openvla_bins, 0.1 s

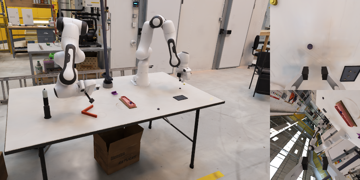R -261 -19 1451, 88 -13 45, -36 41 84, 28. L 463 -93 2062, -5 93 37, 47 34 -81, 27. Camera 746, 5 -93 -37

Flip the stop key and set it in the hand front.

128 128 128 128 128 128 90 135 123 143 128 128 128 87
